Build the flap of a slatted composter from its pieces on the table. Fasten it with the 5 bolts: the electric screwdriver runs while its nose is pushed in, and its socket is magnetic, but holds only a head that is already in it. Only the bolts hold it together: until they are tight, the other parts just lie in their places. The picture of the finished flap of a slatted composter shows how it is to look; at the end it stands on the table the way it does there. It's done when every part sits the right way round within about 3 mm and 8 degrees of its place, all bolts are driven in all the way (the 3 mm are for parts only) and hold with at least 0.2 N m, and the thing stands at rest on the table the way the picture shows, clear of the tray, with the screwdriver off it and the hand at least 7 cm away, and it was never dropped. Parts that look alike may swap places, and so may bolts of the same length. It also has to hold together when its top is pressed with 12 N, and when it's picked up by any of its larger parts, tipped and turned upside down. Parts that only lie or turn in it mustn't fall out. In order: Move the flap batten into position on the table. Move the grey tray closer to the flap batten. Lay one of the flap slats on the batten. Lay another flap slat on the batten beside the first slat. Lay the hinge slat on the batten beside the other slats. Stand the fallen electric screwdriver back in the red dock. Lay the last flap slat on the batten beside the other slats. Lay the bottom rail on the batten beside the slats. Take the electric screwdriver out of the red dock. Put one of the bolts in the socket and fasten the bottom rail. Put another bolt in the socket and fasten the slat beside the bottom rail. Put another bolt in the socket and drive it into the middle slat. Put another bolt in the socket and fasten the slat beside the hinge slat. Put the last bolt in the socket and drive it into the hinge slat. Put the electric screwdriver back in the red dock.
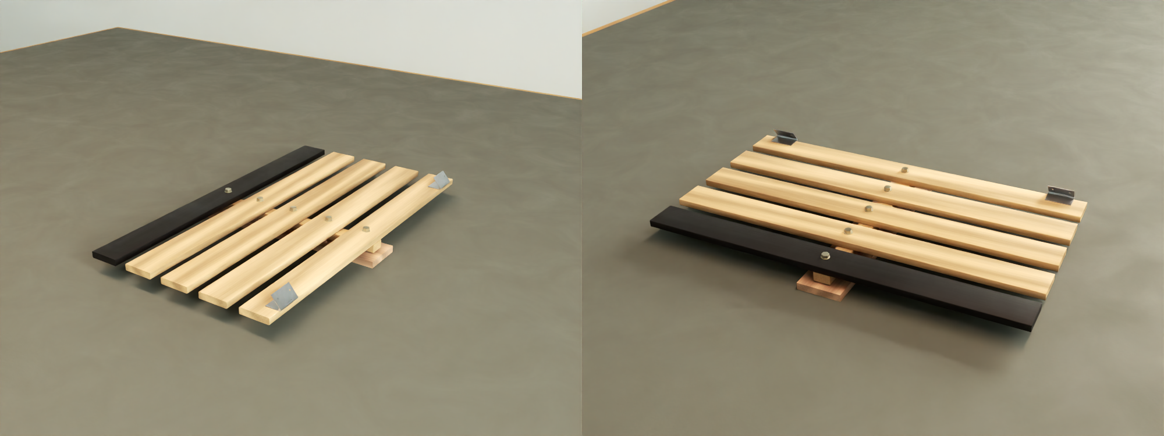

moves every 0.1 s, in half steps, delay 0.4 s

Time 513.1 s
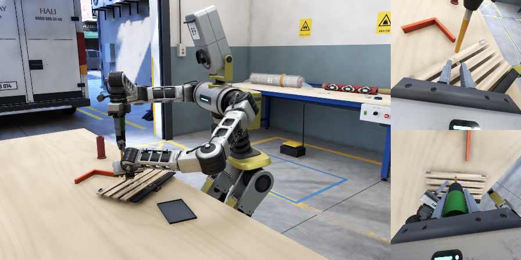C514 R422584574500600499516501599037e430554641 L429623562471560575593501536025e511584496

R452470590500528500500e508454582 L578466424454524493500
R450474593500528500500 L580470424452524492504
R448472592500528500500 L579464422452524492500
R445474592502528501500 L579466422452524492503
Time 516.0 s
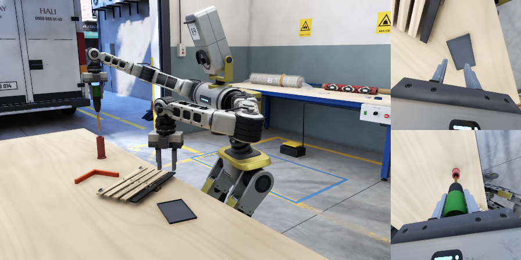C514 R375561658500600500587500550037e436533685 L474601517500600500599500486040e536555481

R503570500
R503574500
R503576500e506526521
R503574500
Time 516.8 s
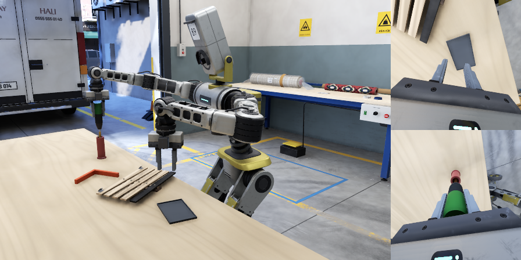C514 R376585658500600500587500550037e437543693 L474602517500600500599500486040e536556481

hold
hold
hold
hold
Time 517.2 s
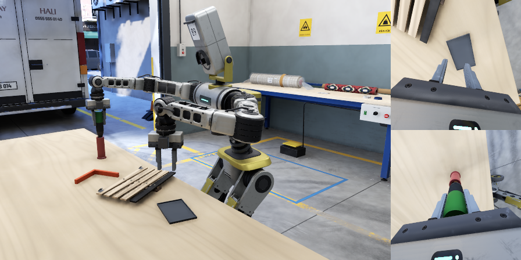C514 R376594657500600500587500550037e438547695 L474601517500600500599500486040e536556481

R498498499
R498502499
R498504499
R500504500
hold
R500500500
R500500500
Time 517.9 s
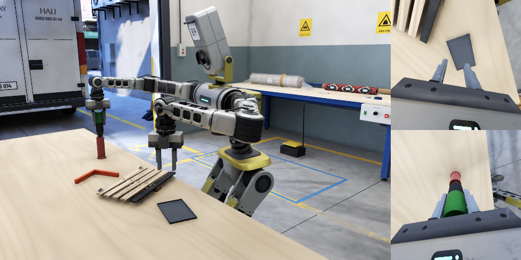C514 R376594657500600500587500550037e438547695 L474601517500600500599500486040e536556481

R498502499
hold
R500500500
R500502500
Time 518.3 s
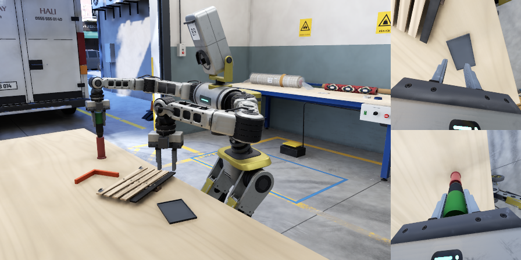C514 R376595657500600500587500550037e438548695 L474601517500600500599500486040e536556481

hold
R500498500
hold
hold
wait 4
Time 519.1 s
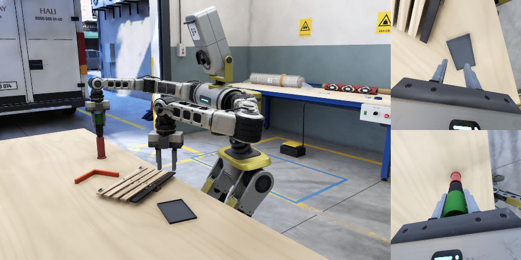C514 R376596657500600500587500550037e438548694 L474601517500600500599500486040e536556481

R500500500500500500529
hold
hold
hold
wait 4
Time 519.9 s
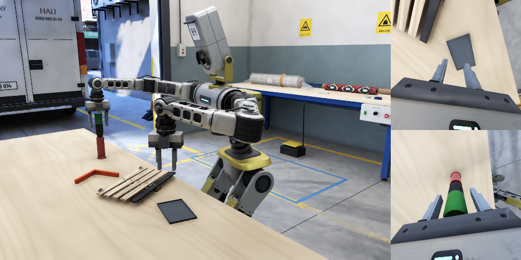C514 R376596657500600500587500550066e438548694 L474601517500600500599500486040e536556481

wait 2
R500494500
R500478500
R499456502
R499432502
R499420502
R500416500
R501426498
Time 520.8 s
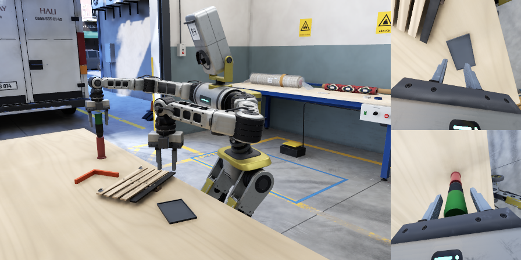C514 R376594657500600500587500550066e438547694 L474601517500600500599500486040e536556481

R501444498
R500464500
R500484500
hold
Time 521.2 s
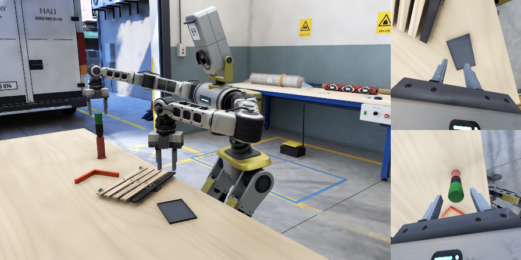C514 R376578658500600500587500550066e437542692 L474601517500600500599500486040e536556481

hold
hold
hold
hold
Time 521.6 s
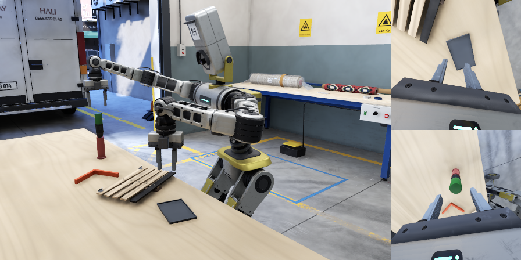C514 R376570657500600500587500550066e437538689 L474601517500600500599500486040e536556481

hold
hold
hold
hold
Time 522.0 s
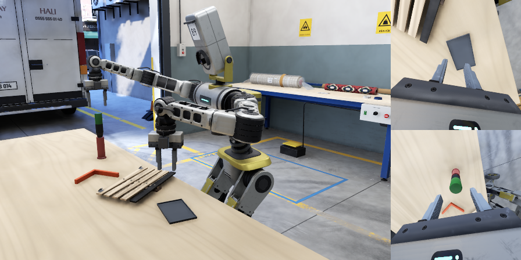C514 R376570657500600500587500550066e436538689 L474601517500600500599500486040e536556481

hold
hold
hold
hold
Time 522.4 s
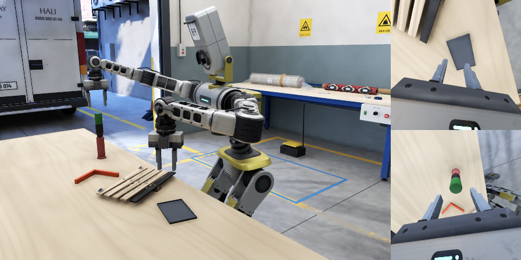C514 R376570657500600500587500550066e436538689 L474601517500600500599500486040e536556481

done
